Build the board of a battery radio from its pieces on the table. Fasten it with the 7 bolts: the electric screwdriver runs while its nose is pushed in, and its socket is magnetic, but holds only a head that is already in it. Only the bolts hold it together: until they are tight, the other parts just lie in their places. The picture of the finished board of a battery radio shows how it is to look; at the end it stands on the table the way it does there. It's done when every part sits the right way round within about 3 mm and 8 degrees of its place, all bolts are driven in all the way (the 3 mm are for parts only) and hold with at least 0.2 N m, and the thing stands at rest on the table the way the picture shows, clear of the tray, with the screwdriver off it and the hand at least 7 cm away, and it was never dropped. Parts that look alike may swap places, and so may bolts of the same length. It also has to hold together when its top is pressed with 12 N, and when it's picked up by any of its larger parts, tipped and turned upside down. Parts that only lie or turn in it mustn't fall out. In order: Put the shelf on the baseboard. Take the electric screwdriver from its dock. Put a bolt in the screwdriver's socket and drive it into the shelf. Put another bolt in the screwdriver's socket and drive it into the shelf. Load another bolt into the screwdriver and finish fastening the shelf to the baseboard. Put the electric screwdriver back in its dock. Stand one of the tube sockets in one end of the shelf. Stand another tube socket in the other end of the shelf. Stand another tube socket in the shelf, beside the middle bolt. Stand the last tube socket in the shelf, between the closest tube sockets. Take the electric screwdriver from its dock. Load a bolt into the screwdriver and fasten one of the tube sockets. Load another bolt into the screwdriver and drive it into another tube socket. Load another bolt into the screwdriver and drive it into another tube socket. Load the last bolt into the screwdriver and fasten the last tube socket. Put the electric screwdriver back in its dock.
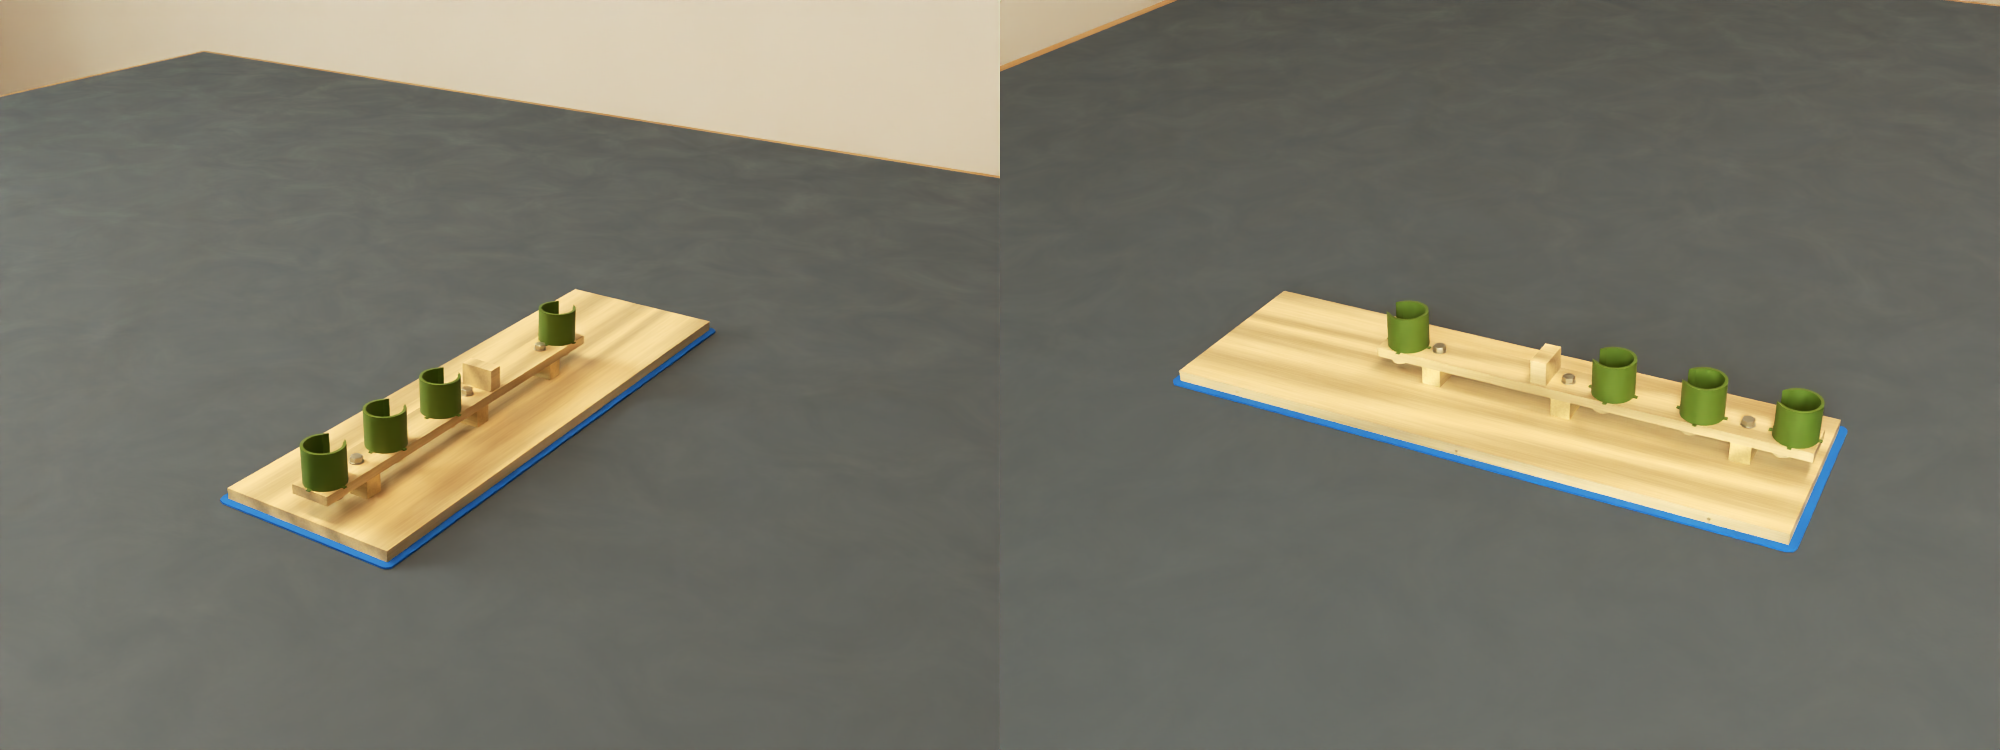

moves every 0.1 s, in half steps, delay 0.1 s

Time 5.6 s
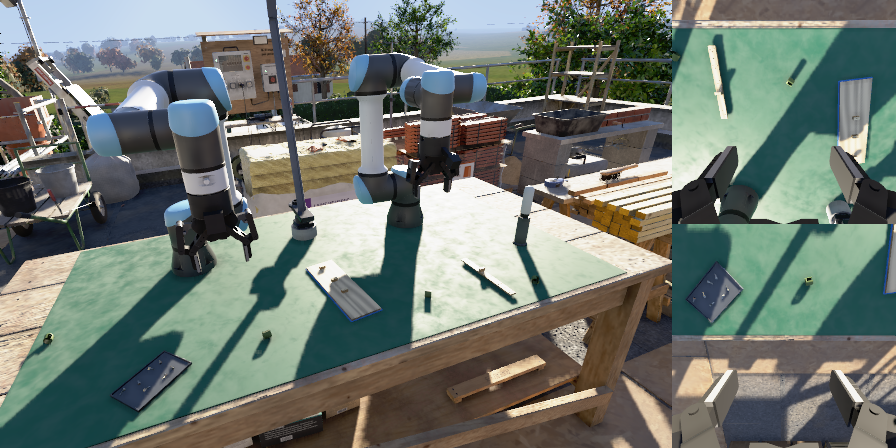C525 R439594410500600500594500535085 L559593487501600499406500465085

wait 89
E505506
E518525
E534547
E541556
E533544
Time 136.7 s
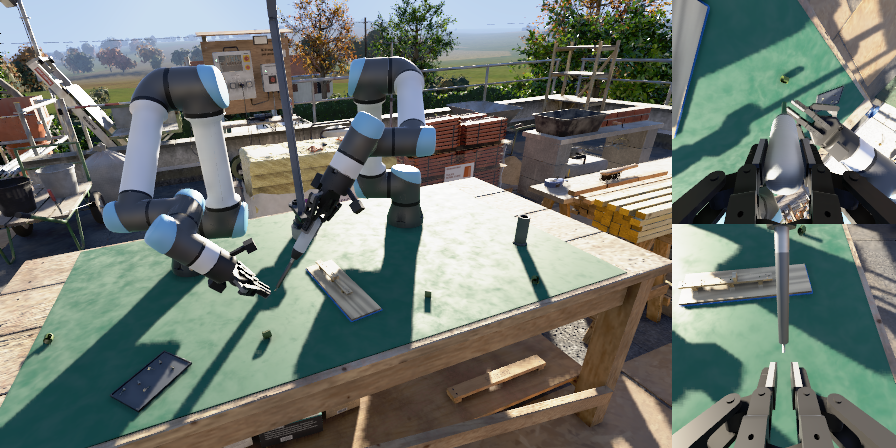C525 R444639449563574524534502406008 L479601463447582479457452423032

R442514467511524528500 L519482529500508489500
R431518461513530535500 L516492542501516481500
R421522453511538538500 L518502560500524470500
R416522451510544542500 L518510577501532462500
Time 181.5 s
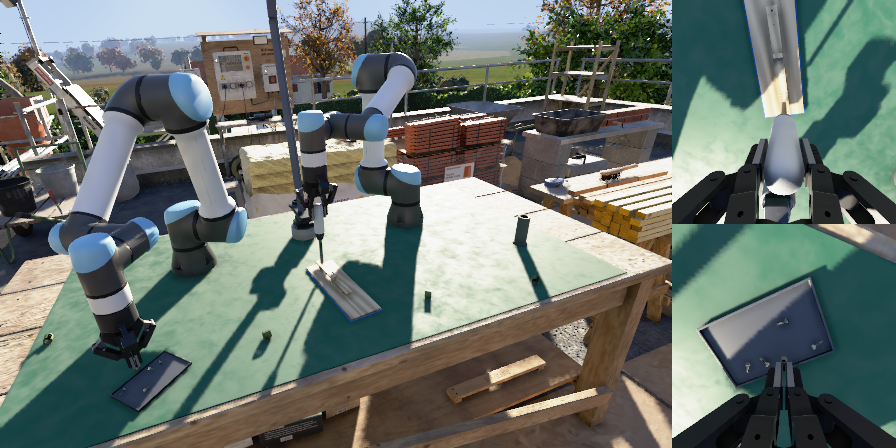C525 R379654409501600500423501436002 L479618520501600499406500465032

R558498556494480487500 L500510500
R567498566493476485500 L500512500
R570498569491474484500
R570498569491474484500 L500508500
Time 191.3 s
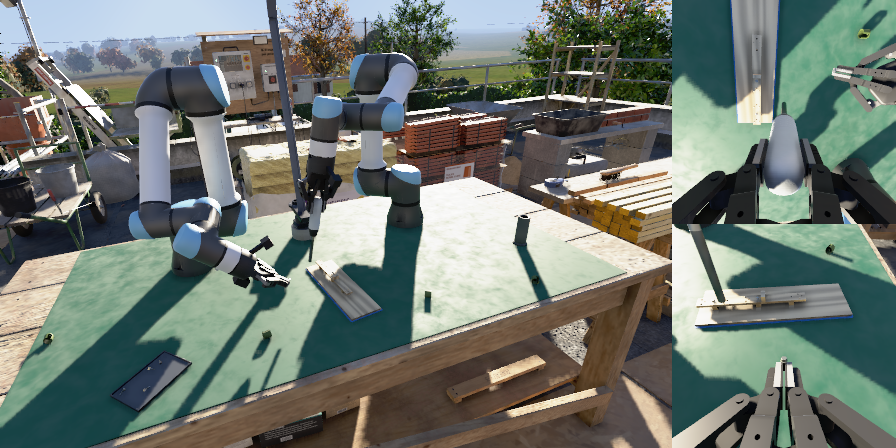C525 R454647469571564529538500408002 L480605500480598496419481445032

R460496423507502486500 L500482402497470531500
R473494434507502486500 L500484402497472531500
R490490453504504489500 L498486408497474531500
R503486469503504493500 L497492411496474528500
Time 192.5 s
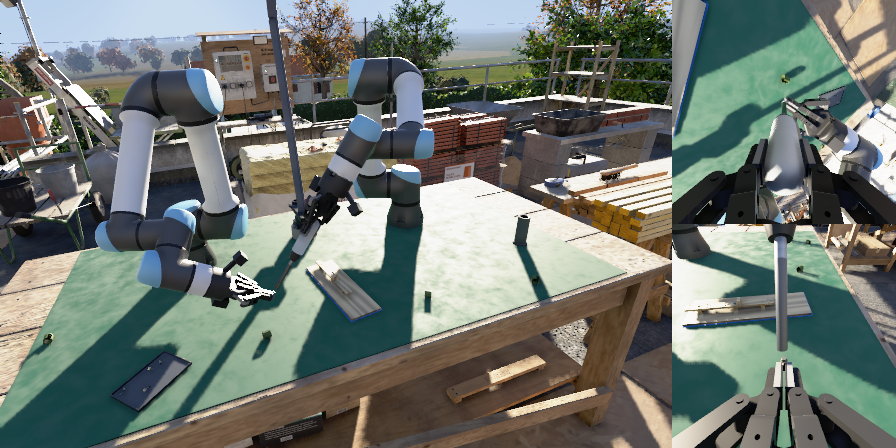C525 R448643451580552530535501406002 L477604463447582479457453423032

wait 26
R500498500
R503494503497500501500
R507490505
R507490505499500504500
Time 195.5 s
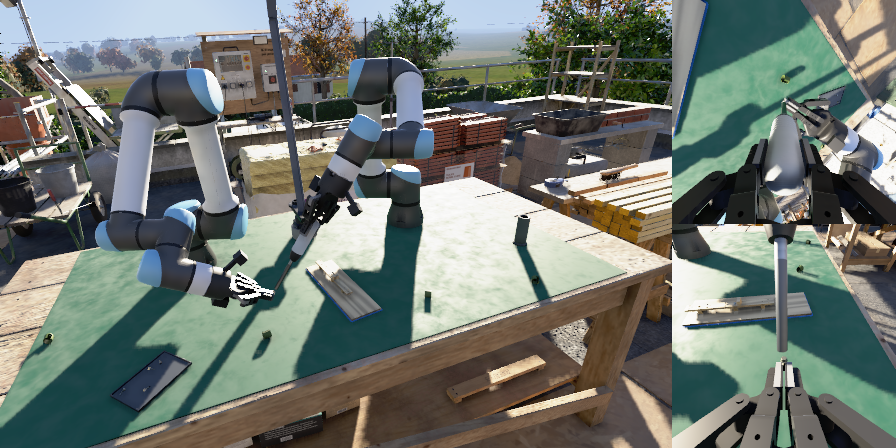C525 R449643451580552530535500406002 L477604463447582479457453423032

R506494502498500506500
R506496502494498517500
R504494501489500530500
R502492501487500529500
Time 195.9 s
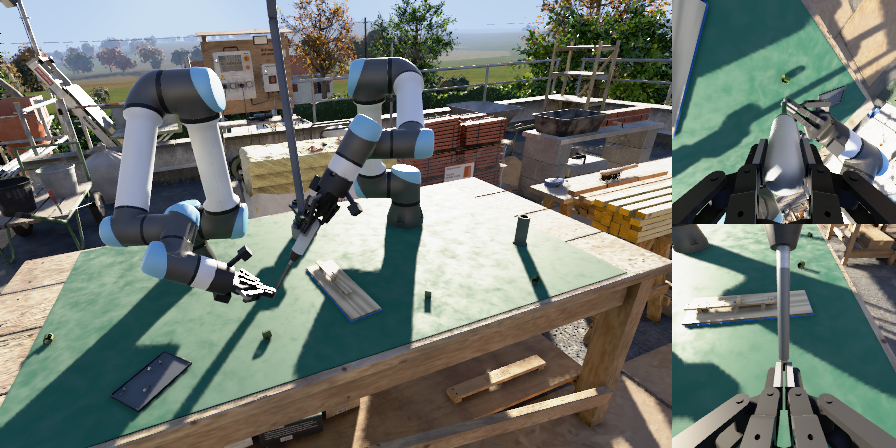C525 R450642452576558529536501407002 L477604463447582479457453423032

R500494500490500520500 L497500501497502501500
R500496500496500511500 L497502501490512498500
L498502499481526495500
L498502499469546491500
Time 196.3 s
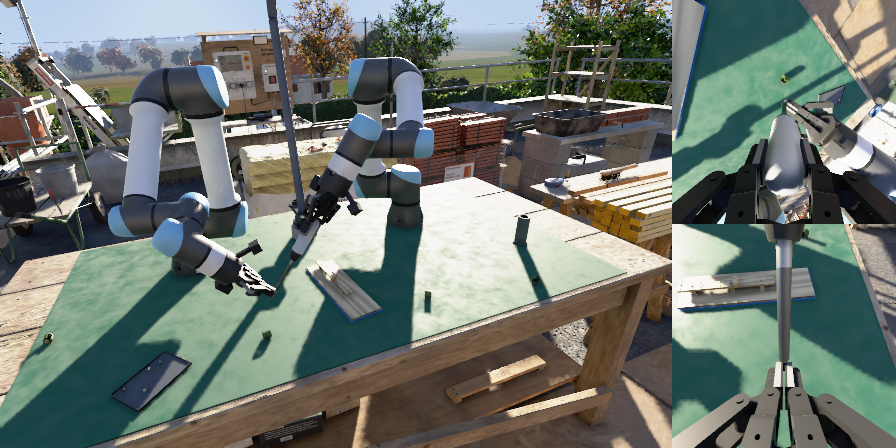C525 R450641452565572525536500407001 L477603463447582479454451426032

L498502499460560487500
L498502499454568485500
L498502499455568483500
L498502499457566484500
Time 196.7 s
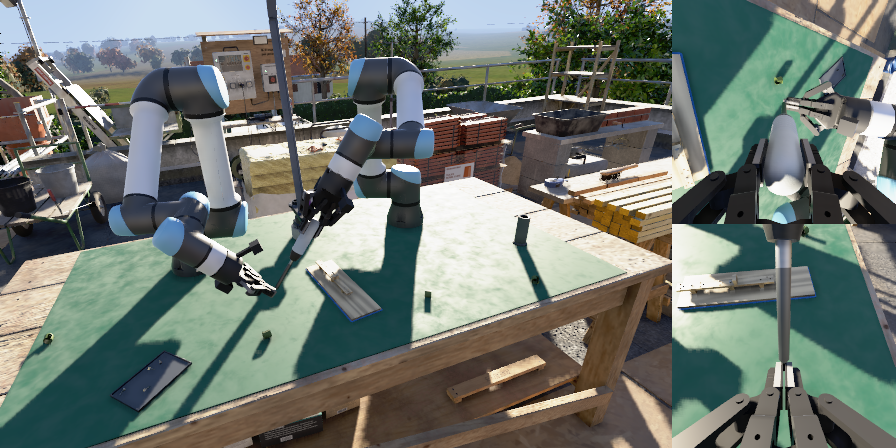C525 R450641452564573525536500407002 L477604463447582479426443465032

L498502499458562486500
L498502499464552489500
L498502499473540492500
L499502497485522494500
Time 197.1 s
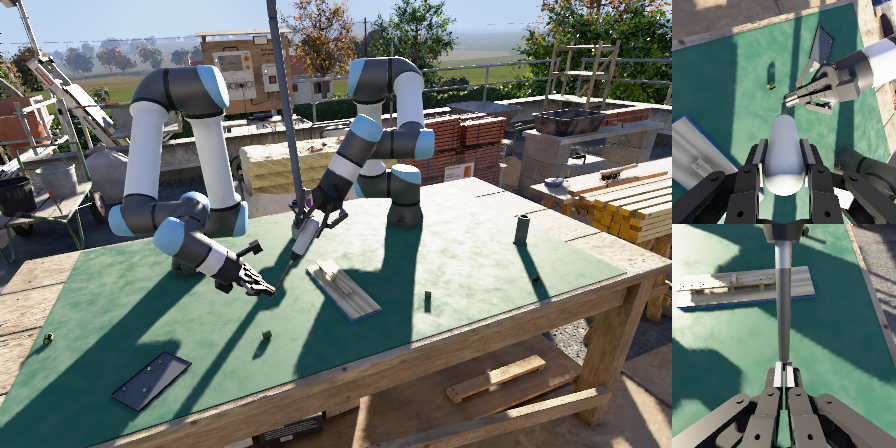C525 R450641452564573525536500407001 L477604463447582478416450518032

L498502499494508498500
hold
hold
hold
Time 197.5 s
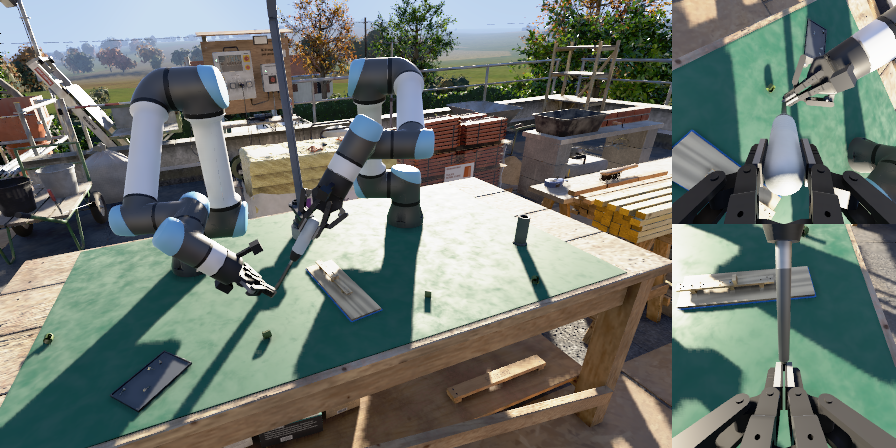C525 R450641452564573525536500407002 L477604463447582479417453530032

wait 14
L499502497507490505500
L501502498516474508500
L498500499528456511500
L498500499539440515500
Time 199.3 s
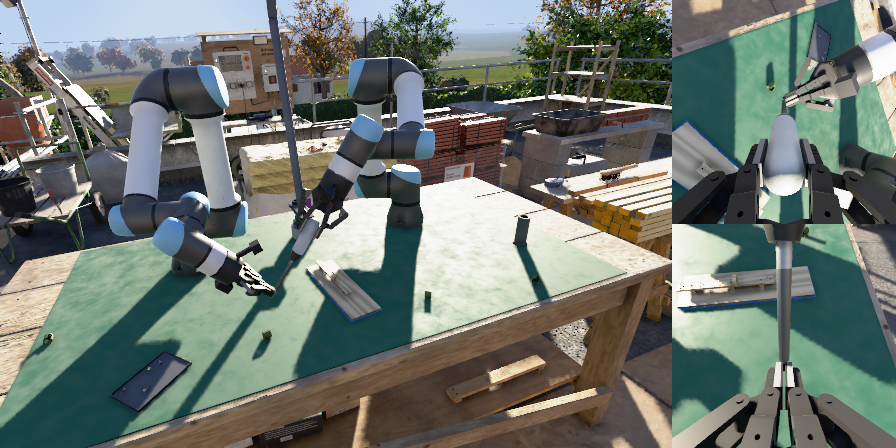C525 R450641452564572525536500407002 L477604463446582479416448515032

L498500499543432516500
L500500500544430519500
L500500500543434516500
L498500499541438515500
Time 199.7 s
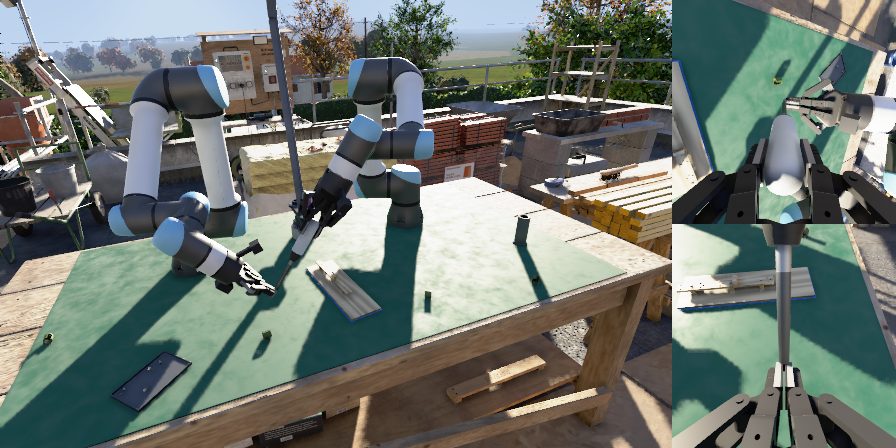C525 R450641452565572525536500407002 L477604463447582479430443457032

L498500499534448513500
L498500499524460511500
L498500499514476507500
hold
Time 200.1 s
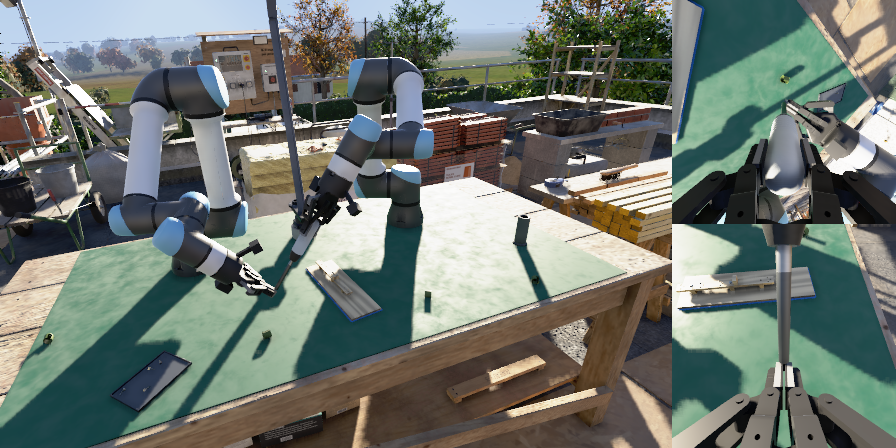C525 R450641452564572525536500407001 L477604463447582479456452424032

hold
hold
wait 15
R502500501500500500514
R502500501500500500504
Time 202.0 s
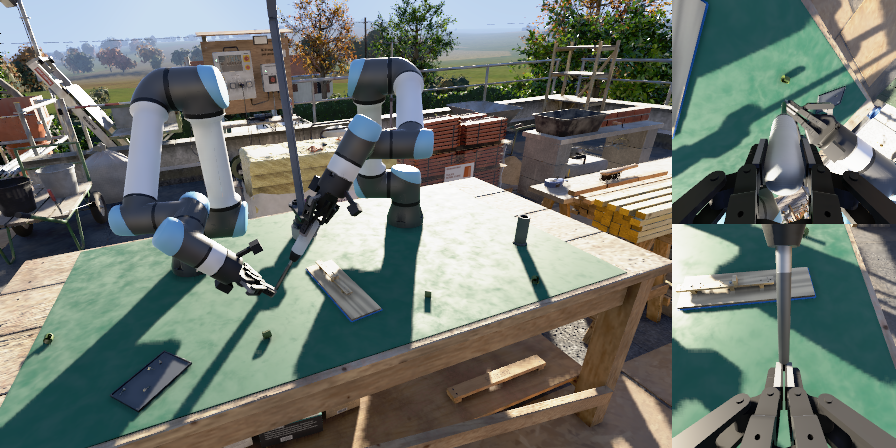C525 R450641452565572525536500407001 L477604463447582479457453423032

hold
hold
hold
hold
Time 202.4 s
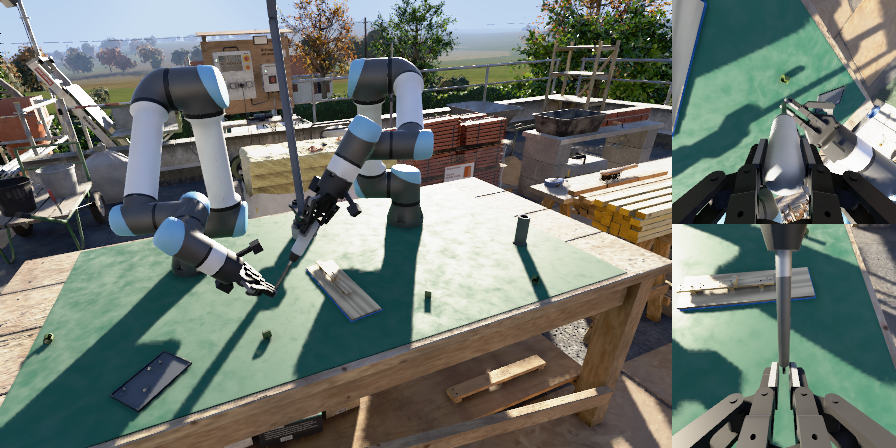C525 R450641452565572525536500407010 L477604463447582479457452423032

hold
R494500498
R491498496
R483496494 L504496500
R476494491 L506492502
R478494492 L511482504500500500500
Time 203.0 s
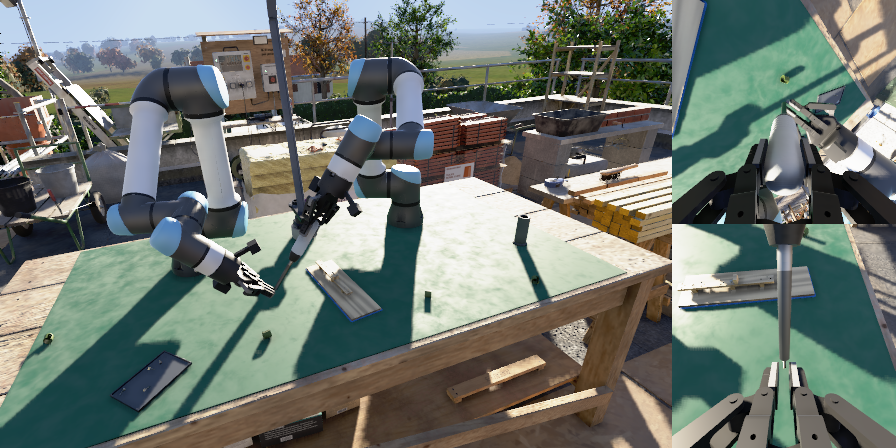C525 R448640451565572525536500407010 L477604463447582479457452423032

R485496494 L516476508
L520476514500504494500
R498500499 L522484517500508487500
L525492524499514480500
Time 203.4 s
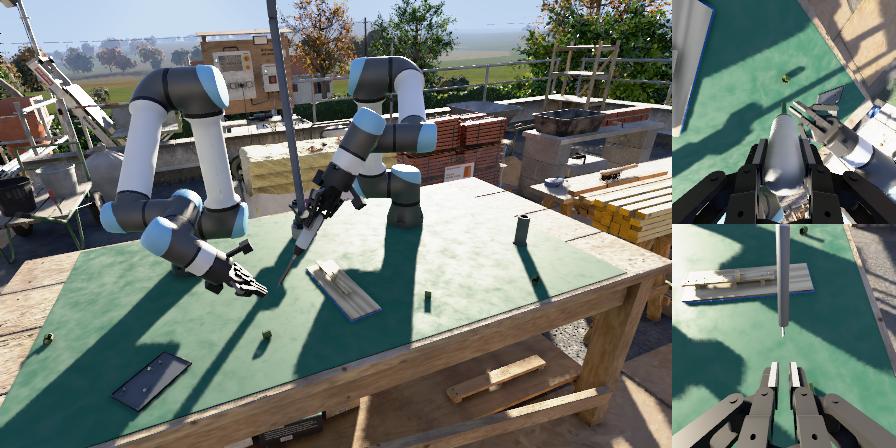C525 R444639450565572525536500407010 L480600465448583479456453424032

L529500532497520473500
L532506540498528465500
L536508548502536460500
L539510551504540456500
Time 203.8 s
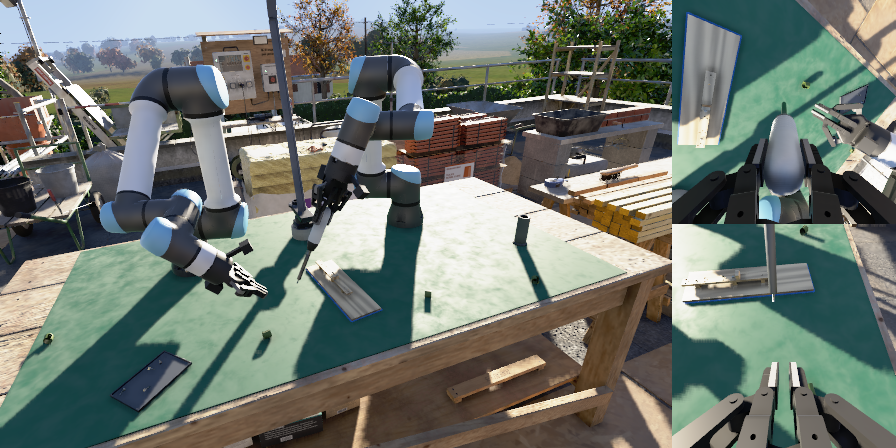C525 R444639450565572525536500407010 L486600471463592485437463432032

L539512549505540457500
L535516543505536463500
L529522537505532470500
L520530527506524479500
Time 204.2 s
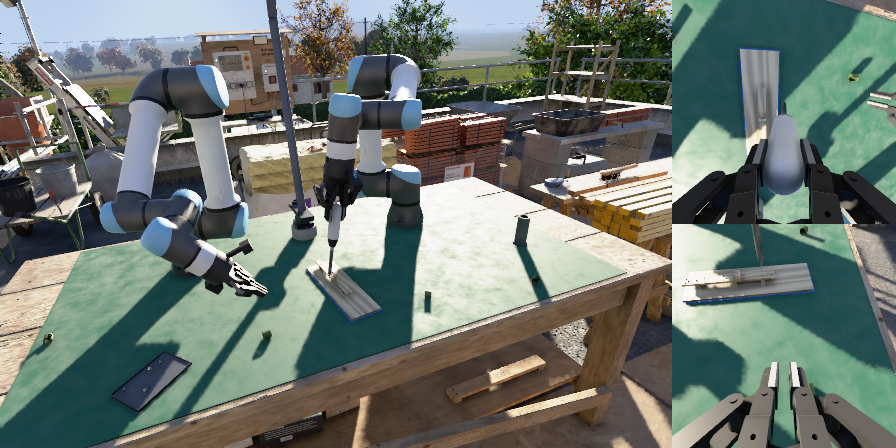C525 R444639450565572525536500407010 L494603481489599494413488453032

L513536518506516485500
L505536508503508493500
L501532503
L502524501
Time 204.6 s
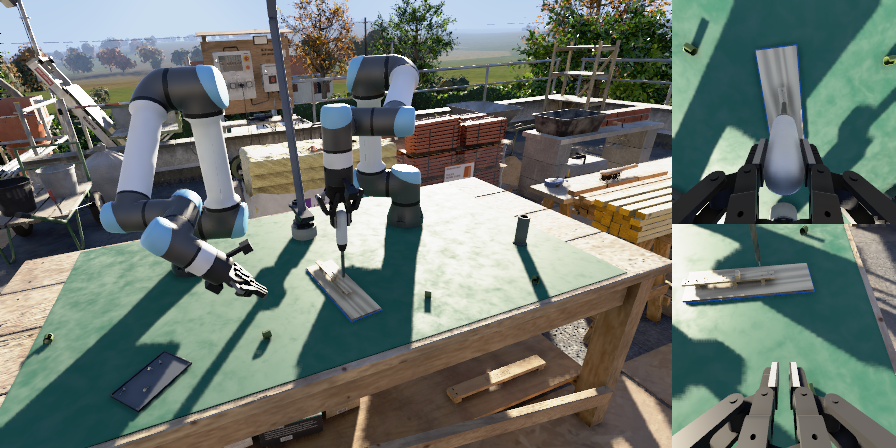C525 R444639450565572525536500407010 L497610485500600498406500465032

L500514500
L500506500
hold
hold
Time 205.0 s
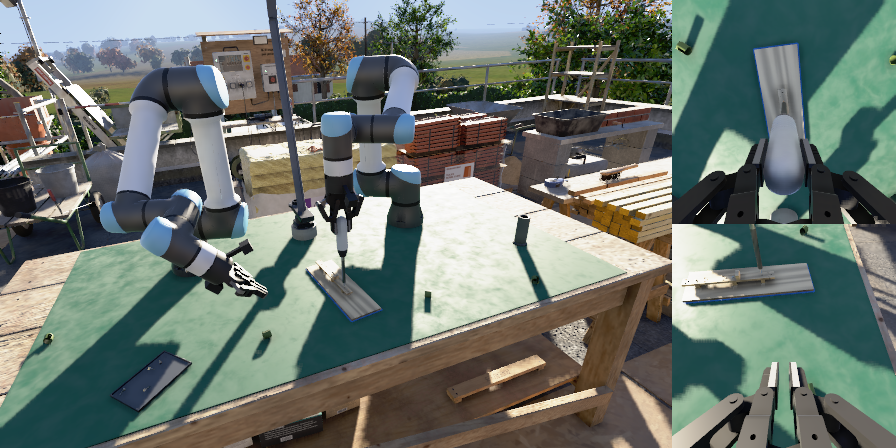C525 R444639450565572525536500407010 L497614485500600498406500465032

hold
hold
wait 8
L500500500
L500504500
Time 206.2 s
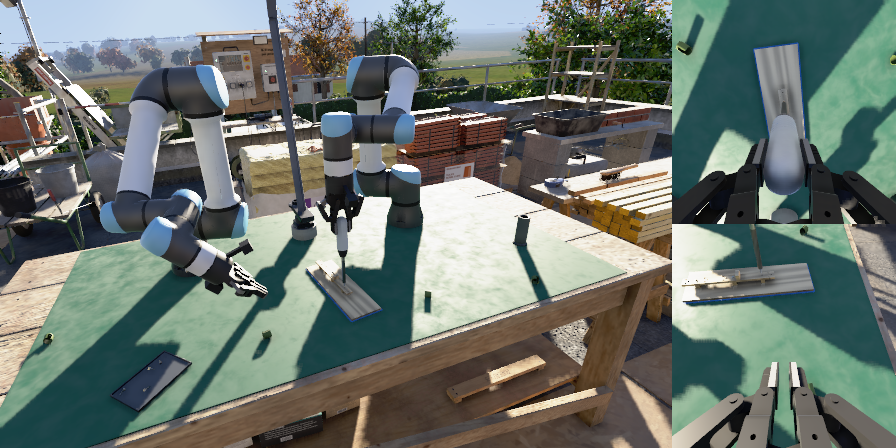C525 R444639450565572525536500407010 L498614486500600498406499465032

L501506498
L501508498
L501508498
hold
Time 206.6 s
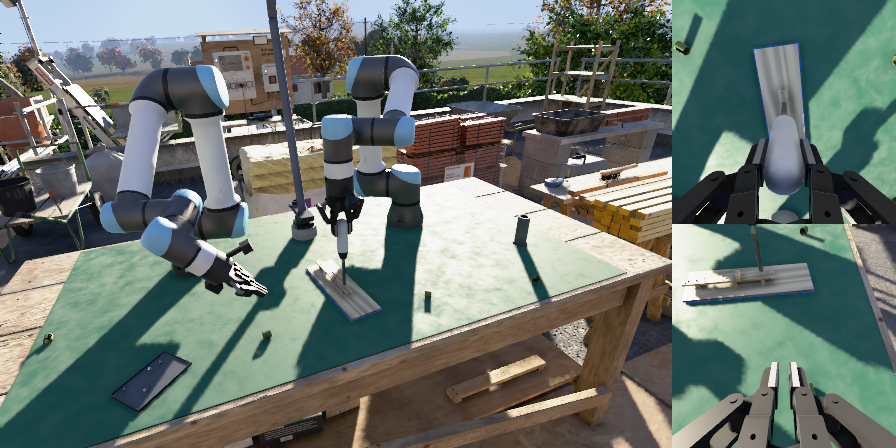C525 R444639450565572525536500407010 L498616485500600498406500465032

L500500500
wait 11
R502500501 L500500500
R509502504 L500504500
R523506507497500501500 L500506500
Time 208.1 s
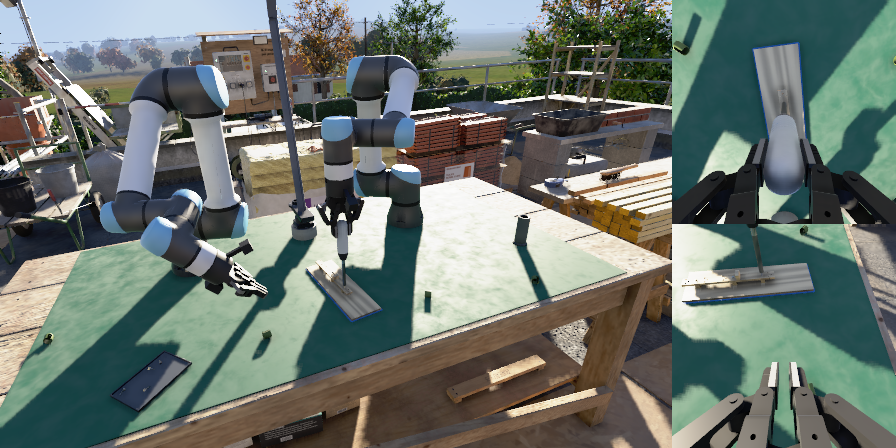C525 R445639450565572525536500407010 L498617485500600498406500465032

R539510510 L500506500
R555514519495502502500 L500506500
R570516524493502502500 L500510500
R584518527494500500500 L502512501
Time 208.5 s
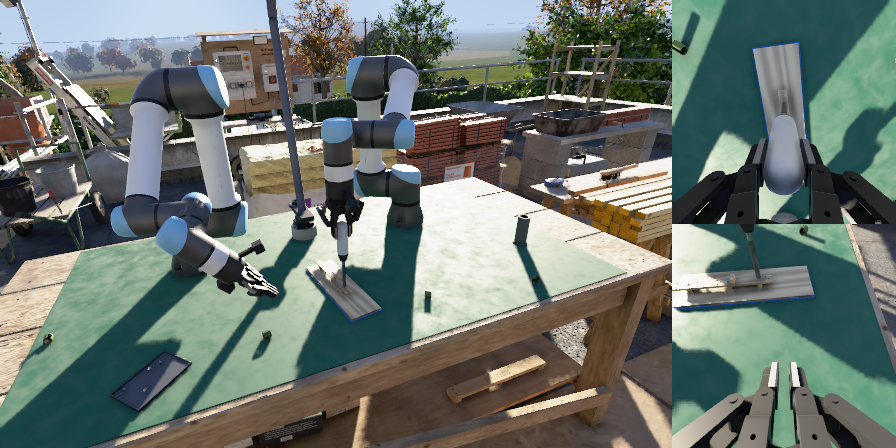C525 R453641453564574523536499407010 L498618485500600499406500465032

R588520529494500498500 L502510501
R589520529493502497500
R593520531493502495500 L500510500
R591520530494502493500
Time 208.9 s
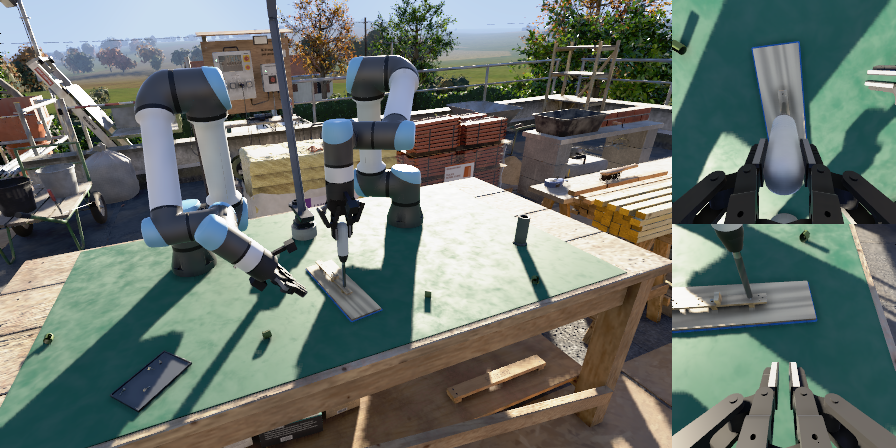C525 R474646459563575519536494407010 L498618485500600499406499465032

R586522528495502492500
R580526526497500490500
R568534523499500491500
R555538518498500493500
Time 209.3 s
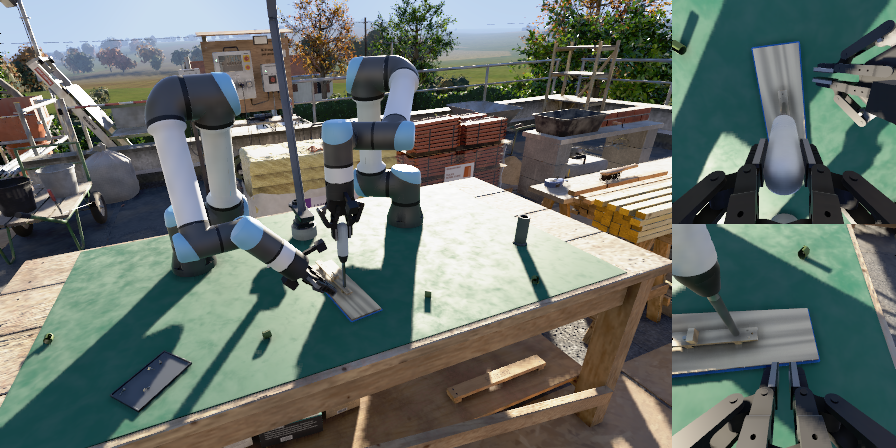C525 R490651465566573518535491407010 L498619485500600499406500465032

R540540513
R524538509500500496500
R511528504 L500510500
R506520502
